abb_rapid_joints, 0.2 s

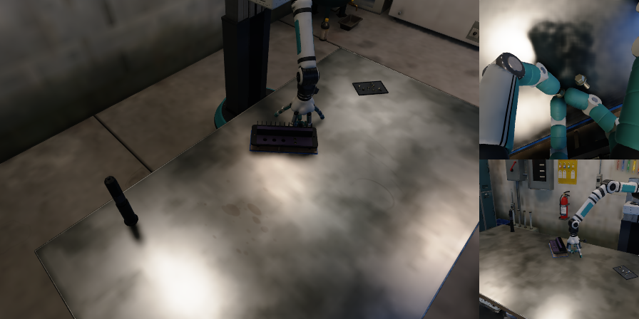R joints 37 74 63 1 45 13, 578 -385 1, -2 4 -100, 63 -78 -4, 11, tips 0 -13 131, 102 -33 138, 9 11 132, -8 10 132, -104 -34 136. Torso joints 755. Base. Camera 1110 -1314 973, -45 46 -76, 72 69 -1
MoveAbsJ [37.0,73.7,63.4,1.3,44.8,13.1], vmax, fine, tool0;
g_MoveTo 10.6;
Set_thumb [0.0,-12.9,131.2];
Set_index [101.6,-33.4,137.8];
Set_middle [8.6,10.7,131.9];
Set_ring [-8.5,10.2,131.7];
Set_little [-103.9,-33.8,136.3];
Set_torso [755.0];
Set_base [0.0,0.0,0.0];

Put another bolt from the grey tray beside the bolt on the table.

MoveAbsJ [36.9,73.8,63.6,0.8,44.5,13.6], vmax, fine, tool0;
g_MoveTo 20.0;
Set_thumb [0.0,-18.9,133.2];
Set_index [109.6,-35.3,131.8];
Set_middle [10.6,14.4,132.7];
Set_ring [-10.5,15.2,132.7];
Set_little [-111.9,-35.8,130.3];
Set_base [0.0,0.2,0.0];
